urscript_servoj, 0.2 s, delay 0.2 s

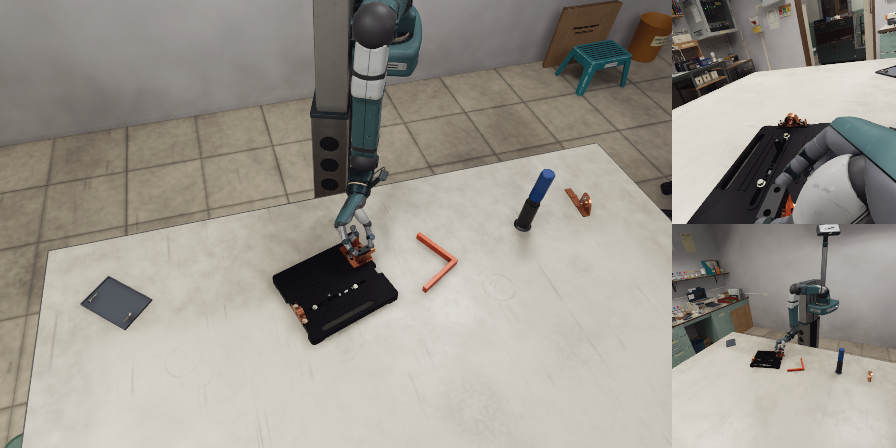R joints 97 70 112 -64 67, 30 -566 75, 48 -66 -58, -81 -59 0, 19, tips 15 23 124, 15 69 125, 7 45 63. Torso joints 736. Base. Camera 30 -1312 1047, -6 64 -76, 100 10 0
servoj([1.6892, 1.2221, 1.9509, -1.1189, 1.1679])
rq_move(204)
set_thumb([0.015, 0.023, 0.124])
set_index([0.015, 0.069, 0.125])
set_middle([0.007, 0.045, 0.063])
set_torso([0.736])
set_base([0.000, 0.000, 0.0000])

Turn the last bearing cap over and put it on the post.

servoj([1.6888, 1.2283, 1.9455, -1.1195, 1.1674])
rq_move(255)
set_thumb([0.016, 0.030, 0.123])
set_index([0.016, 0.060, 0.124])
set_middle([0.007, 0.044, 0.064])
set_base([0.000, 0.000, -0.0002])
